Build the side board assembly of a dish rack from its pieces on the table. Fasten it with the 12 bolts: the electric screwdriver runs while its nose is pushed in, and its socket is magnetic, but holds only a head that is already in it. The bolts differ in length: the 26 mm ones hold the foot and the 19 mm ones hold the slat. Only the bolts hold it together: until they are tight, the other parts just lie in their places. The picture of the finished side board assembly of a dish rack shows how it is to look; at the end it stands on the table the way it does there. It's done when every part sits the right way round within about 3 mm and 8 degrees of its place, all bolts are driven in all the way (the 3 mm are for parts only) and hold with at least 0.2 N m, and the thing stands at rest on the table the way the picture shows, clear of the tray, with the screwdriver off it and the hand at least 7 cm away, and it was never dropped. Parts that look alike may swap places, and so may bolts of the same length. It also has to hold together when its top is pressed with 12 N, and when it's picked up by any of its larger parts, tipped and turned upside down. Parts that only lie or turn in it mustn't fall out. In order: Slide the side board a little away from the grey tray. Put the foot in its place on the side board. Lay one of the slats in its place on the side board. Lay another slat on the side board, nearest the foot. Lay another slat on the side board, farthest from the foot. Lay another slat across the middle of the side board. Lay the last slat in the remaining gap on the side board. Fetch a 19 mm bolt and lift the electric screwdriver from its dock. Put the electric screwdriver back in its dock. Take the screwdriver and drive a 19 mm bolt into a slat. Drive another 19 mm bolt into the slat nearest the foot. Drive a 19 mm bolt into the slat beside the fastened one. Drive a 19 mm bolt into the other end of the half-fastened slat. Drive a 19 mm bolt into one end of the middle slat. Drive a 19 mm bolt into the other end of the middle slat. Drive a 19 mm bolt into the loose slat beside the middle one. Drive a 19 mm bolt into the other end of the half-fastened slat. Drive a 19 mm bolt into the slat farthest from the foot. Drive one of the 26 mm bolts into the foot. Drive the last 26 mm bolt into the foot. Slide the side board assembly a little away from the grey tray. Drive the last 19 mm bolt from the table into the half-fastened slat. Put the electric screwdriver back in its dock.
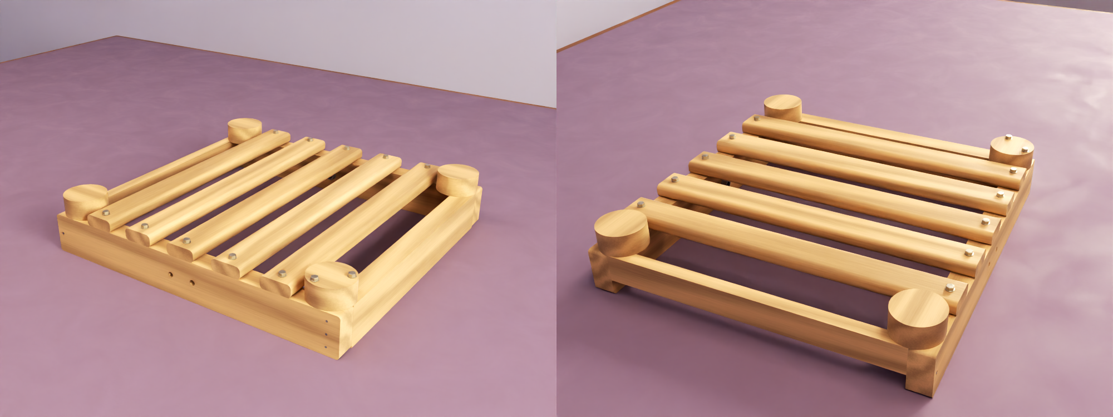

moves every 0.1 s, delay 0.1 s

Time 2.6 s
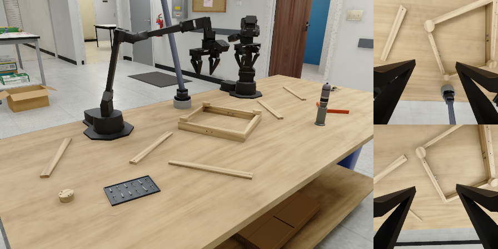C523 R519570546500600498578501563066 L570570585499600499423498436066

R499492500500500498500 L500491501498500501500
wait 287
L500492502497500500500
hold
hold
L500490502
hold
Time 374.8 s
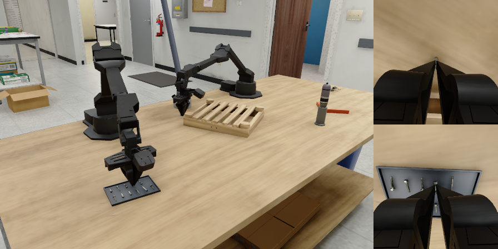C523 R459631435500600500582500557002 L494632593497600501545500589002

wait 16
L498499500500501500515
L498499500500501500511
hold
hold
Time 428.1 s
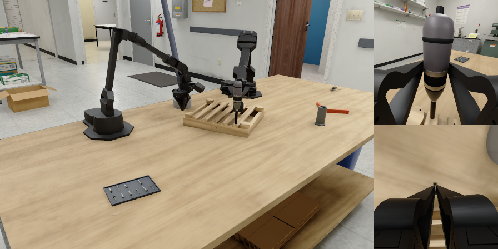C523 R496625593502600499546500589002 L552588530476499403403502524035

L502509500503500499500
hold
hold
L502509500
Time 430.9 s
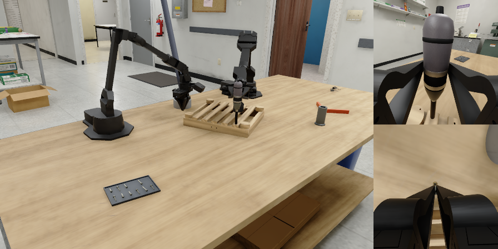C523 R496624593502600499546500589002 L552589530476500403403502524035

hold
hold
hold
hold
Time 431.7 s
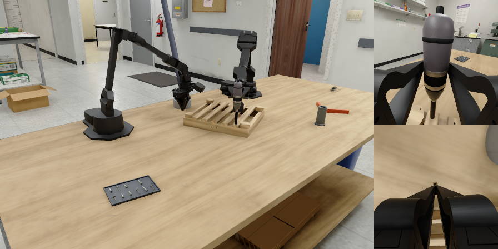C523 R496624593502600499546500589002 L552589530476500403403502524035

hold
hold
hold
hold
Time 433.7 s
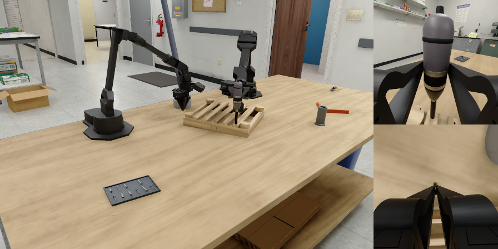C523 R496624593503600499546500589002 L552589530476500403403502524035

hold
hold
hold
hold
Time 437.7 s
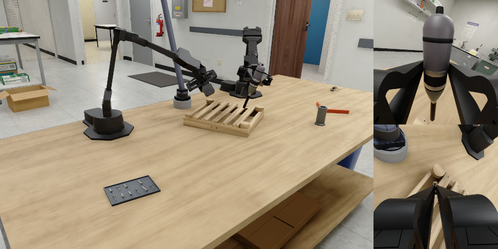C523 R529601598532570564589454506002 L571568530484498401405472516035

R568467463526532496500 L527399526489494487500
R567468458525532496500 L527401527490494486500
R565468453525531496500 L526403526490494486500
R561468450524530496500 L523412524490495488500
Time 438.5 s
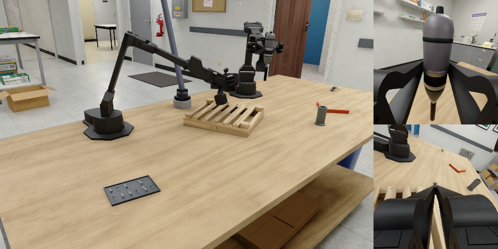C523 R564587571576534556565469431002 L583542537492499400400500508035

R545474435523526495500 L503488504
R541476436522524495500 L502491503496500500500
R536478439521522495500
R528480449517518495500
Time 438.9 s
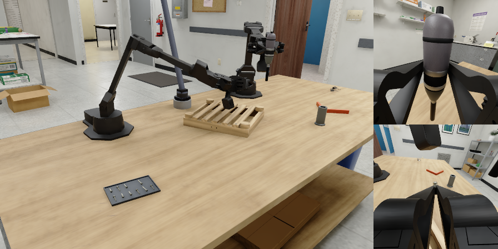C523 R577583553590519540543487410002 L583542537492498400400501508035

R520483461512514496500
R512485476
R507486487504504497500
R503487494502502497500
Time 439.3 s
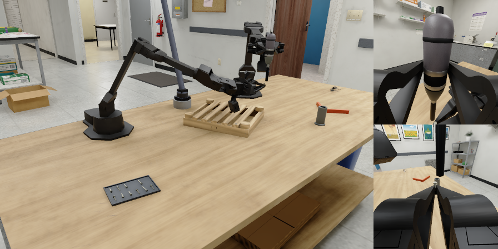C523 R582581542595513529529498404002 L583542537492498400400501508035

hold
hold
hold
R501489498
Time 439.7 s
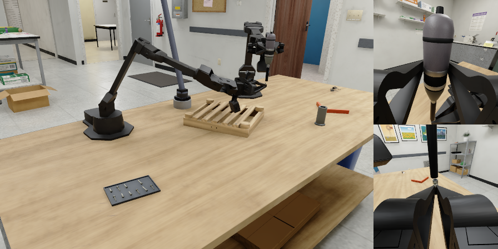C523 R582581541595513528528499404002 L583543537492498400400501508035

hold
hold
hold
hold
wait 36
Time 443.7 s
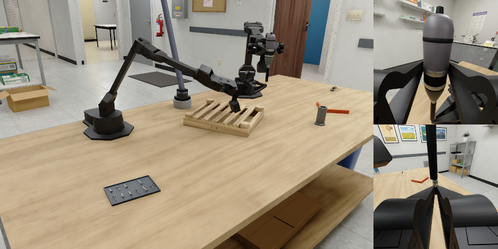C523 R583581541595513528528499404002 L583543537492498400400501508035

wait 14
R500487499 L502487502
R500483499500500497500 L501491501498500501500
R499481500500500496500 L501495499499500500500
R499480500 L501498498500500500500
L501497498
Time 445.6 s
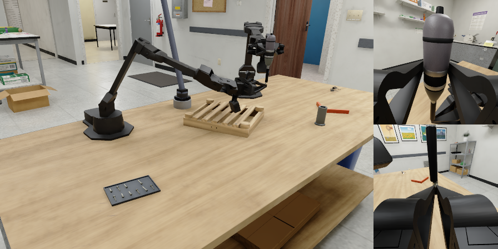C523 R583581541595513528528499404002 L583544537492499400400501508035

L501496498499499498500
L501495498498499499500
L501495498498500501500
L500494499498500503500
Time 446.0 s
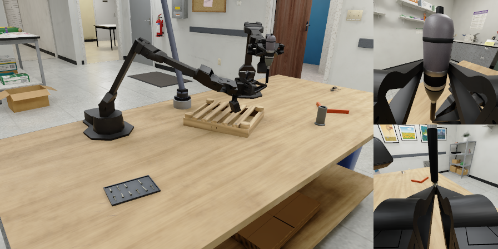C523 R583581541595513528528499404002 L583544537493499400400502507035

L500495499498500501500
L500495499498500499500
L500495499498500501500
R499475500 L499495499498500502500
R498465500500500494500 L500496499499500501500
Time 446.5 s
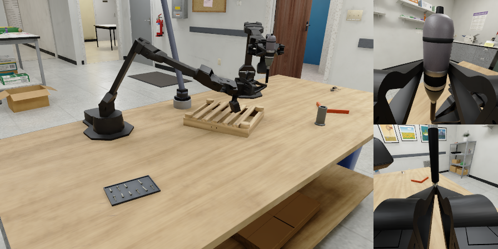C523 R583581541595513528528499404002 L583544537493498400400500507035

R497458501500500492500 L499497500499500500500
R497456501 L499496500499500499500
R497455501
hold
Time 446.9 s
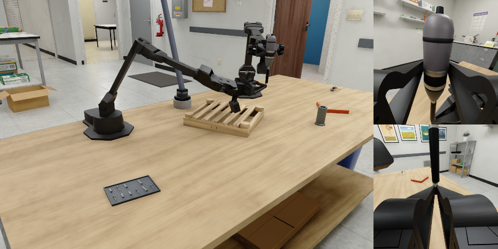C523 R583581541595513528528499404002 L583544536493498400400500507035

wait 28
R497458501 L500497500
R498464500500500493500 L500498500500500500500
R498470500500500494500 L500499500501500500500
R499471500 L501500500
L501500500501500499500
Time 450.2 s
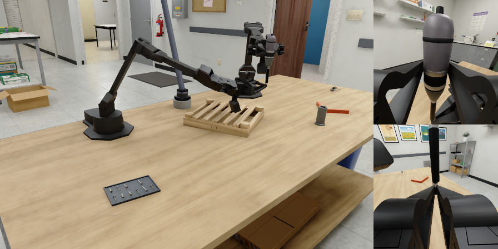C523 R583581541595513528528499404002 L583544536493499400400501507035

L501498500500500498500
L501497499499500498500
L501497499499500501500
L501497499499500503500
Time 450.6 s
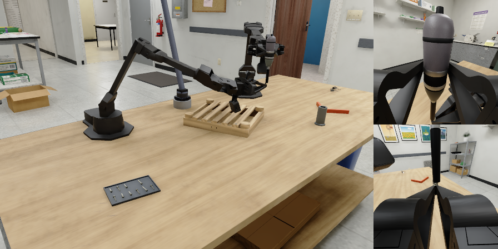C523 R583581541595513528528499404001 L583545536493499400400502507035

L501497499499500501500
L500498499499500498500
R498471499500500495500 L500498499499500500500
R498469499500500494500 L500498499499500502500
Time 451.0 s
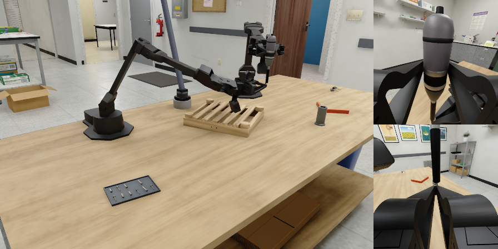C523 R583581541595513528528499404001 L583544536493498400400501507035

R498463500500500493500 L500499498500500501500
R497457500500500492500 L500500498500500500500
R497456500 L500500499500500499500
L500500499
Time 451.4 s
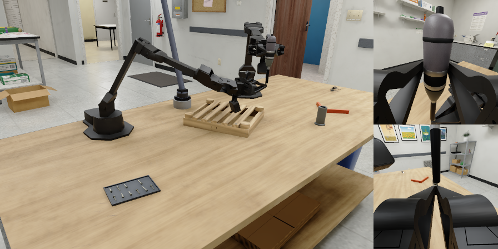C523 R583581541595513528528499404001 L583545536493498400400500507035

hold
hold
hold
hold
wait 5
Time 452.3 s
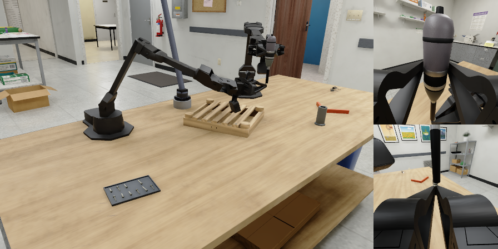C523 R583581541595513528528499404001 L583545536493498400400501507035

hold
hold
hold
hold
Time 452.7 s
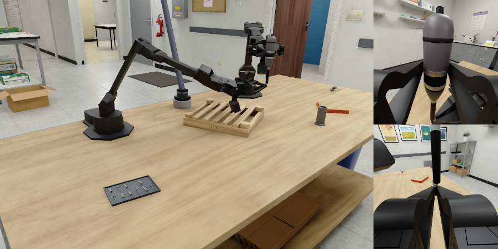C523 R583581541595513528528499404002 L583545536493499400400501507035

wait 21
R498461500500500493500 L501486504497500500500
R498469500500500494500 L502465512493500500500
R499472500 L503457515492500501500
L503456517493500501500
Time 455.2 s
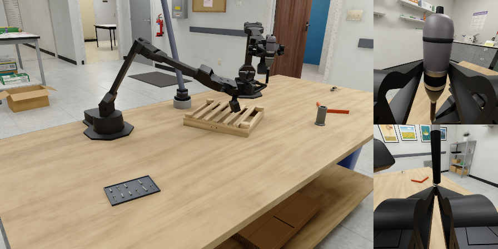C523 R583581541595513528528499404002 L583544536492498400400501507035

R499473500500500495500 L504457517494499502500
L504459516494499501500
L503461514
hold
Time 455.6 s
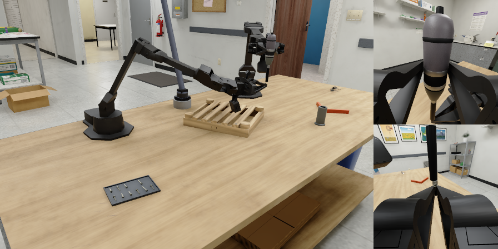C523 R583580541595512528528499404002 L584543537493499400400500507035

hold
hold
hold
hold
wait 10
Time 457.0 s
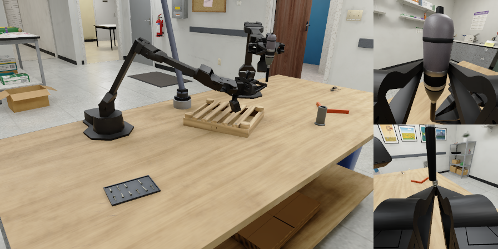C523 R583580541595512528528499404002 L584543537493499400400500507035

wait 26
R498475500 L501460512
L501457512492500500500
R499478500 L502453512
R501484500500498496500 L503450512
R504485501500493495500 L504454511
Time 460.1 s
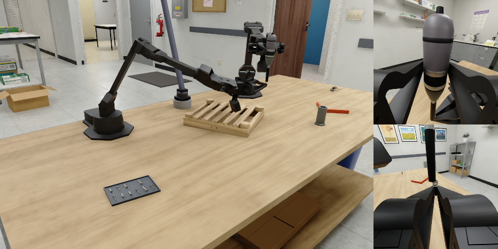C523 R583580541595512528528499404002 L584543537493500400400500507035

R507484503500486493500 L504465509491501500500
R506489503499479493500 L502478507492503500500
R503494502498472494500 L499490504493504500500
R498501500496470497500 L498501503495505499500
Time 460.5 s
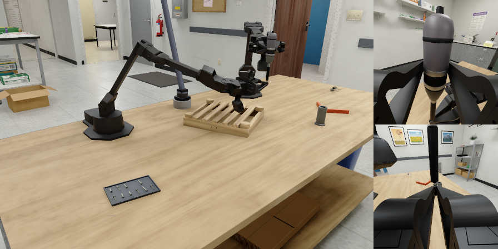C523 R585578542590508542542498409002 L584542537491498400400499509035

R495508497494472500500 L498507502
R493510495493477502500 L499508501498503499500
R494507495494484502500 L500505501
R496502496495490501500
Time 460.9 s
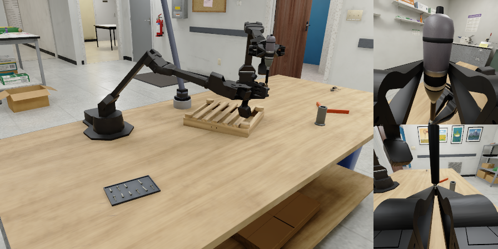C523 R584583542574512566566496425002 L583546537487497401401501513035

R498496497497495499500 L501494502
hold
hold
hold
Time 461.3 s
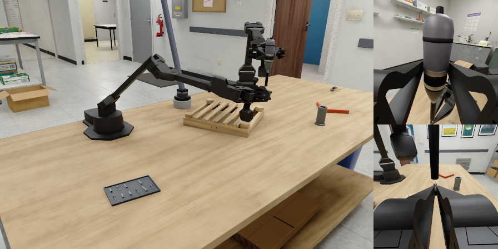C523 R583586541570515570571495430002 L583548537487497401401501513035

hold
hold
hold
hold
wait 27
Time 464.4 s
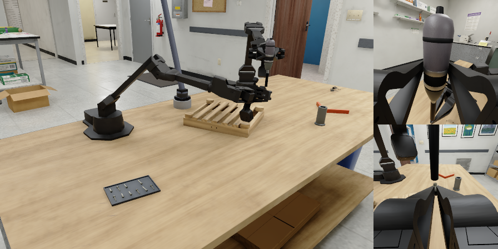C523 R583586541570515570571495430002 L583548537487498401401501513035

hold
R499487499 L501488502
R499484499500500497500 L501492501498500500500
R499481499500500496500 L502496500500499499500
R499480499 L502498500501499499500
L502498500
L500494500499500498500
R499479500 L500493500497500498500
